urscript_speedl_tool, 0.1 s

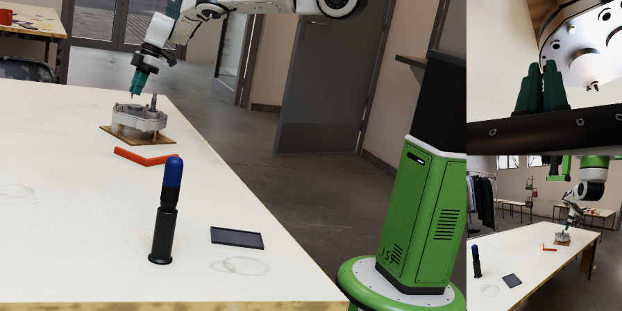R -252 424 2099, -21 96 -19, 65 0 -76, 8. Base. Camera 553, 5 27 96, 99 -17 0

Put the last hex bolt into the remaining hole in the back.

speedl(in_tool([0.005, -0.002, 0.015, 0.00, 0.00, 0.00]), a=5)
rq_move(255)
set_base([0.000, 0.000, 0.00])
